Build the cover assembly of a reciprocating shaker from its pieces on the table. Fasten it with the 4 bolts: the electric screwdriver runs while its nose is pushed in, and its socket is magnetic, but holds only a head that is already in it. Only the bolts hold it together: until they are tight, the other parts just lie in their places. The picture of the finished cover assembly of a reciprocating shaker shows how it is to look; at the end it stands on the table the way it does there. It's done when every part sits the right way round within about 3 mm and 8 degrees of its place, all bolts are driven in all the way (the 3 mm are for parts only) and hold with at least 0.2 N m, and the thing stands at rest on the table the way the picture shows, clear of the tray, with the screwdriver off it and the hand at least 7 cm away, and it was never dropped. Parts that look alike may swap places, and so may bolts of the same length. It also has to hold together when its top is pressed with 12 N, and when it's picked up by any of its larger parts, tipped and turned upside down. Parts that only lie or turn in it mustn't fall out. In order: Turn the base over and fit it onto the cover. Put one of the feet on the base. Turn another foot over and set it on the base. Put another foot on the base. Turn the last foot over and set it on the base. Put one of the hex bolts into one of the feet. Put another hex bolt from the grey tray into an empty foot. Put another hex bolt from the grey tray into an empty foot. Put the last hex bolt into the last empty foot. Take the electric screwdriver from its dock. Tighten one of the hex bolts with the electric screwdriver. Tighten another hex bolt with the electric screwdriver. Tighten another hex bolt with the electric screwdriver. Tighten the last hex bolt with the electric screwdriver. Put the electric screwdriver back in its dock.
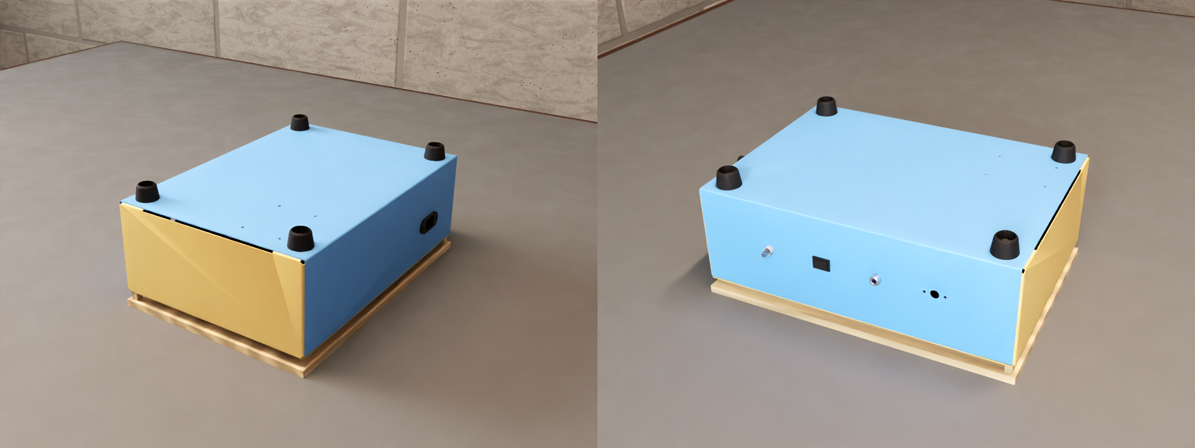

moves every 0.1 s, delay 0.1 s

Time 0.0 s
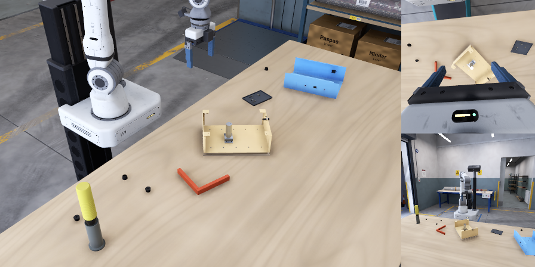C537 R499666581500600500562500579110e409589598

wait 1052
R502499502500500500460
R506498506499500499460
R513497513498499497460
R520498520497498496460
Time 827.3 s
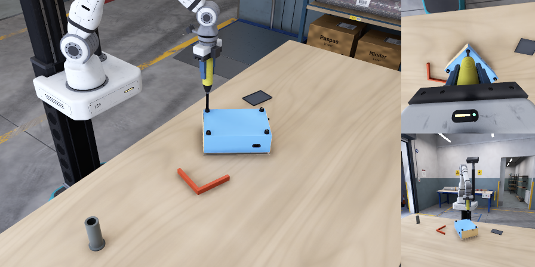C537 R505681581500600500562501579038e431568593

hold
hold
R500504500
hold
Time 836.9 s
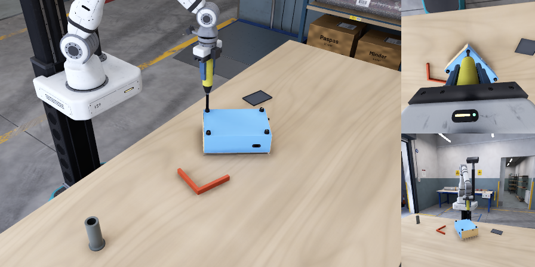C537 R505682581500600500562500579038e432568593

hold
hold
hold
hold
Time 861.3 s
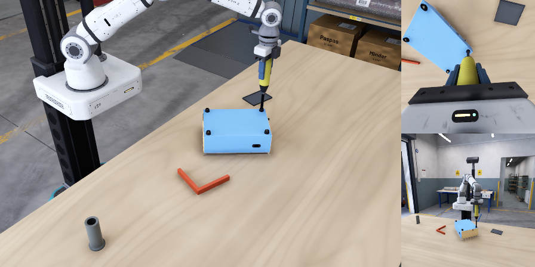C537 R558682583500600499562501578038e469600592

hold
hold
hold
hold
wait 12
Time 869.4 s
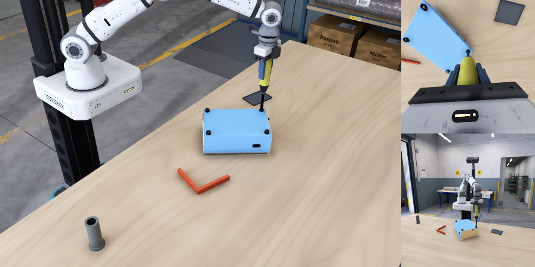C537 R558682583500600499562501578038e469600592

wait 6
R500502501
R500497501
R500489498
R500480494
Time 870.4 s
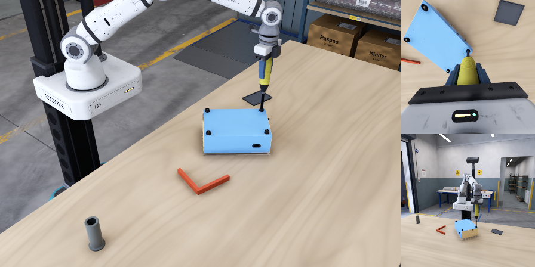C537 R558681583500600499562501578038e469599592

R498468484
R497464474
R498468464
R499473456
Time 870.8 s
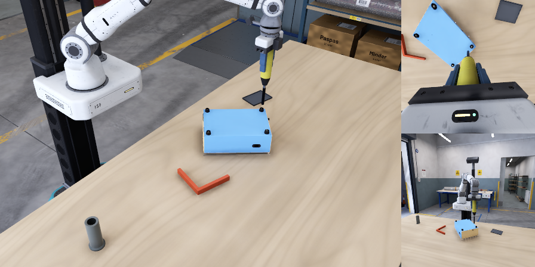C537 R558670575500600500562500578038e467597589

R498481451
R498488451
R500496458
R501503466
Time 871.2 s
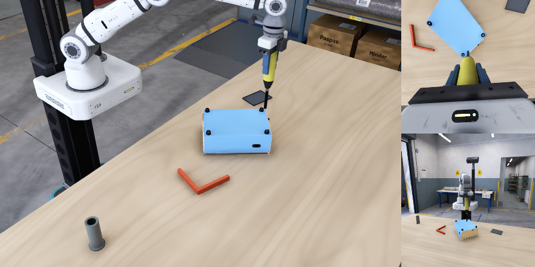C537 R557663555500600500562500578038e467600580

R502508477
R502510487
R501507494
R500503499
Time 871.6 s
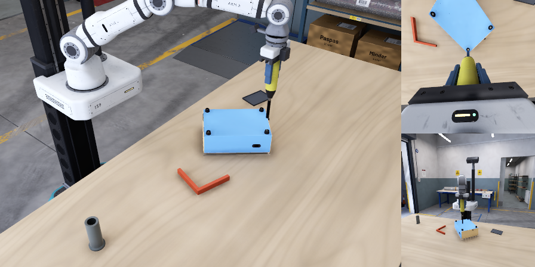C537 R558666547500600500562500578038e469606575

hold
R500499501
hold
hold
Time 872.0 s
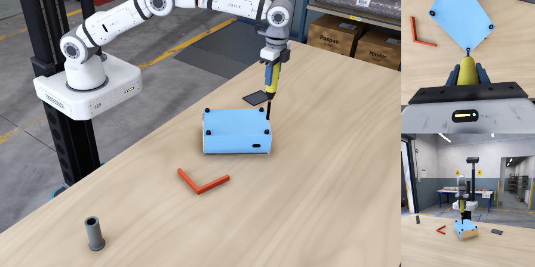C537 R558668547500600500562500578038e469606574

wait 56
R499501500
R500505500
R500512500
R501518500
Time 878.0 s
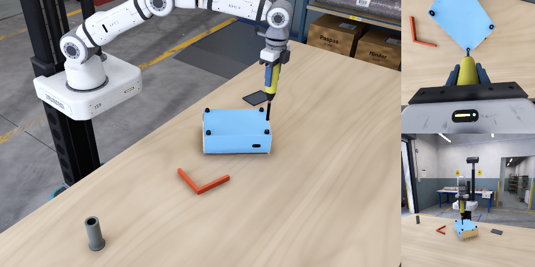C537 R558669547500600500562500578038e470606574

R501519500
R501515500
R500510500
R499506500
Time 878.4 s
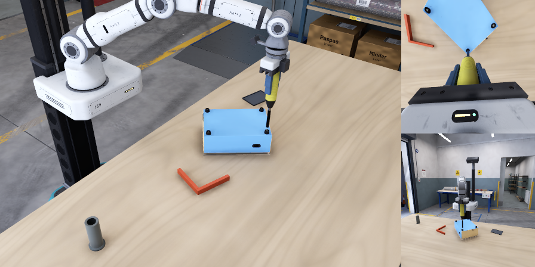C537 R559677546500600500562500578038e471608574

R499503500
R500501500
hold
hold
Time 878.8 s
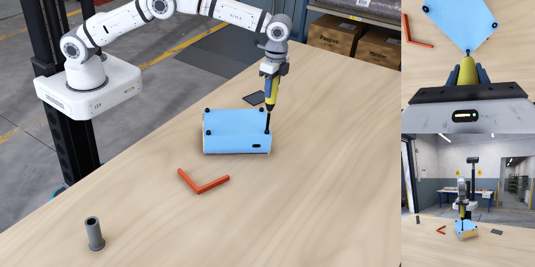C537 R559679546500600500562500578038e471609574

R500498501
hold
R499499501
hold
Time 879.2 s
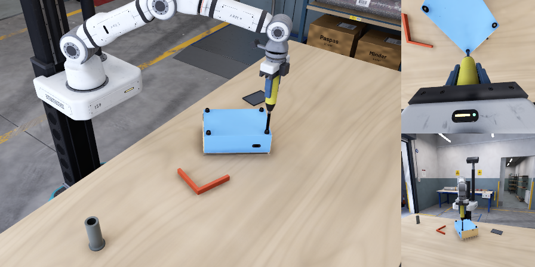C537 R559679547499600500562500578038e471609574

hold
R499499500
R499499499
R500499499
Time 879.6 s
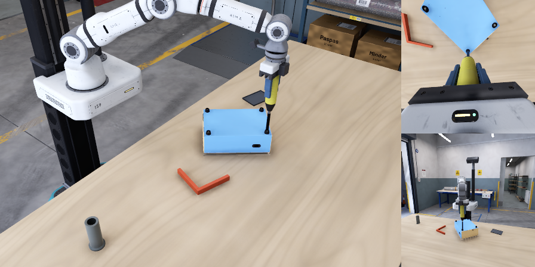C537 R559679547500600500562500578038e471608574

R501498500
R502498501
hold
R500499502
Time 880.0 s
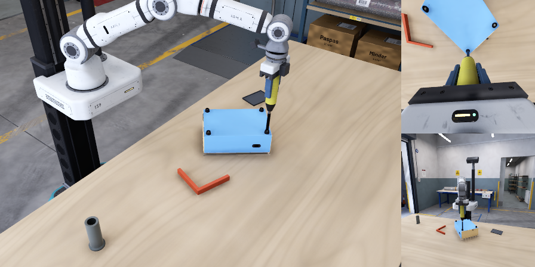C537 R559679546499600500562500578038e471609574

R499499502500500499500
hold
R499499501
R499499500
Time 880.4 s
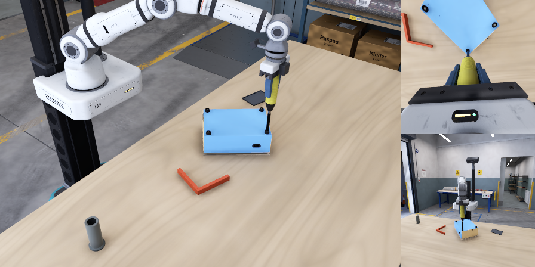C537 R559679547500600499562501578038e471608574

hold
R499499499
R499499498
hold
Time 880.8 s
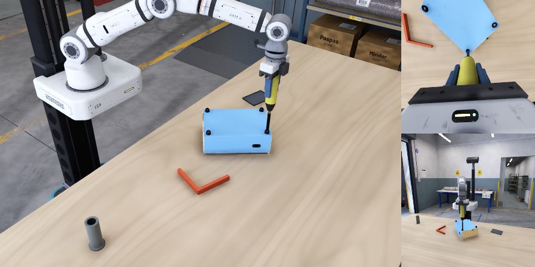C537 R559679547500600500562500578038e471608574

R500499498
R500499498
hold
hold
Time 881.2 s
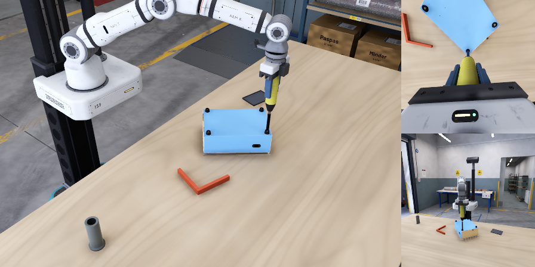C537 R559679546500600501562500578038e471609573

hold
R500499501
hold
hold
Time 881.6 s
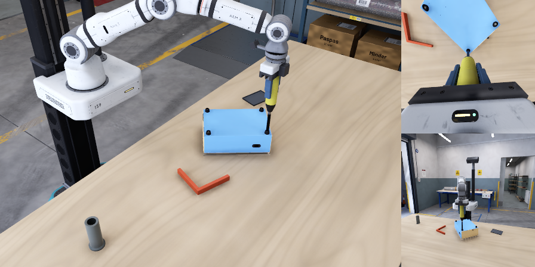C537 R559679546500600500562500578038e471609574

hold
hold
hold
hold
hold
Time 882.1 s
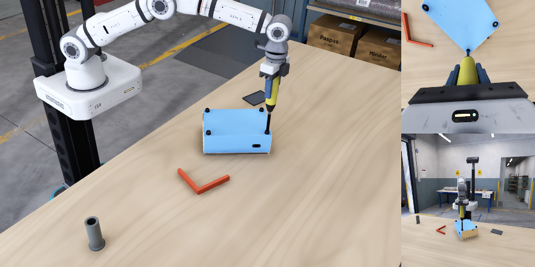C537 R559679546500600500562500578038e471609574

hold
hold
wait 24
R499498500
R499498499
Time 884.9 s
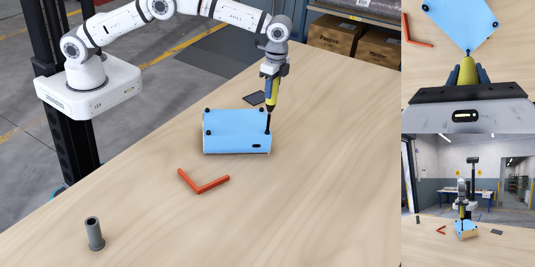C537 R559680546500600500562500578038e471609574

R499499499
hold
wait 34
R500500501
hold
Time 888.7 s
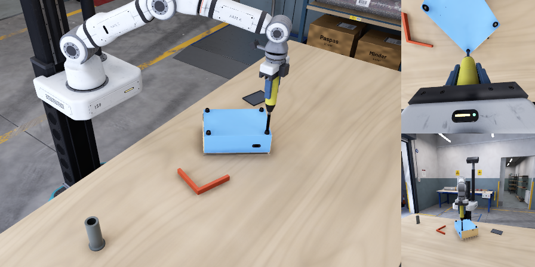C537 R559680546500600500562500578038e471609573

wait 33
R500499500
hold
hold
hold
hold
R500500500
hold
hold
hold
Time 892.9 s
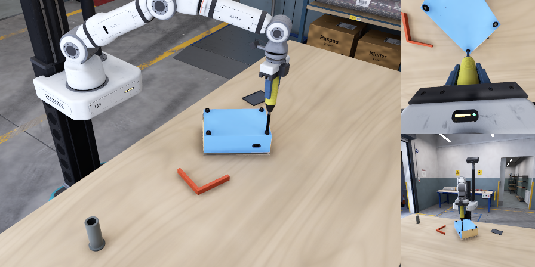C537 R559680546500600500562500578038e471609573

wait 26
R500501500
R500502500
R500503500
R500503500
R500504500
hold
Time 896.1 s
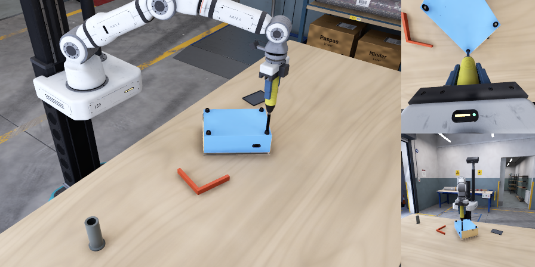C537 R559680546500600500562500578038e471609573

hold
R501503499
R501504500
hold
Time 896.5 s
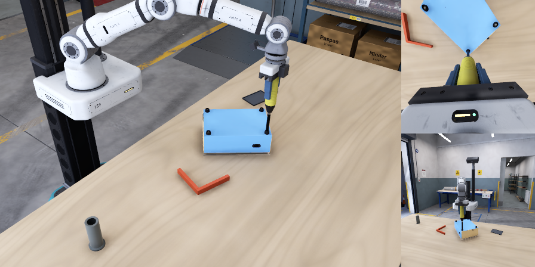C537 R559680546500600500562500578038e471609573

R500504500
hold
hold
R501504499
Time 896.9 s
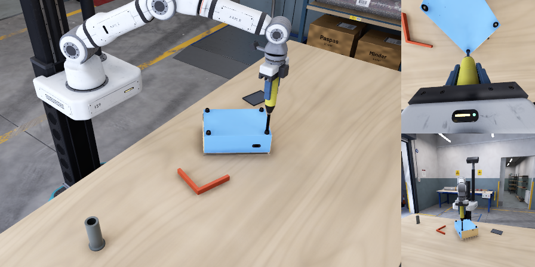C537 R559681546500600500562500578038e471609573

hold
hold
R500504500
hold
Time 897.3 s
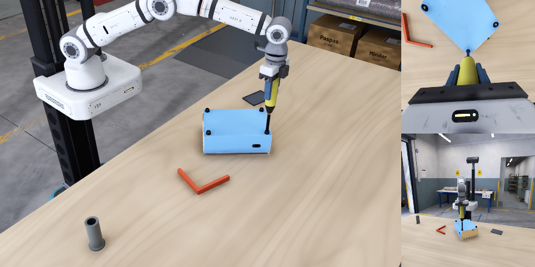C537 R559681546500600500562500578038e471609573

hold
R501504499
hold
hold
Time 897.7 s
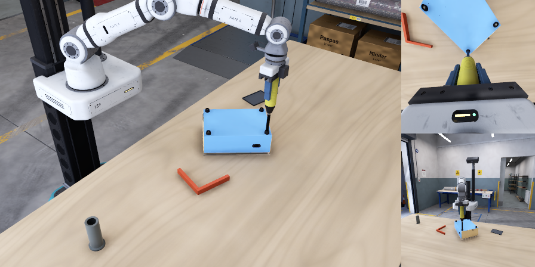C537 R559681546500600500562500578038e471609573

R500505500
hold
hold
R501504499
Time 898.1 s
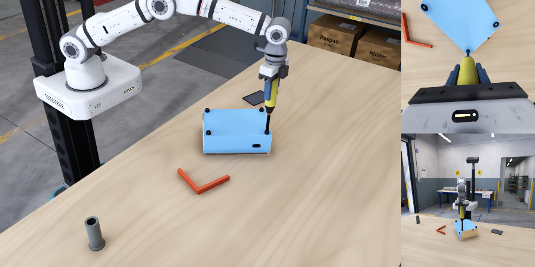C537 R559681546500600500562500578038e471609573

hold
hold
hold
R500505500
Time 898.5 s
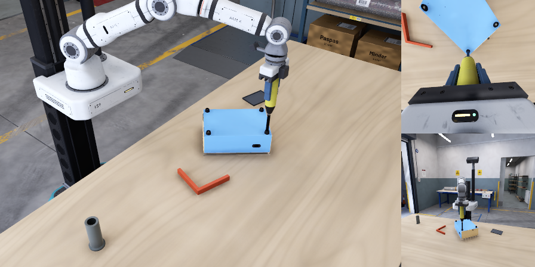C537 R559681546500600500562500578038e471609573

hold
hold
R501504499
hold
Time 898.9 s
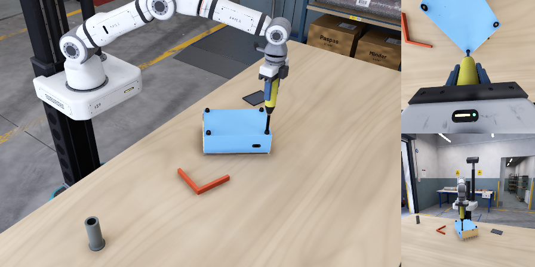C537 R559682546500600500562500578038e471609573

hold
R500505500
hold
hold
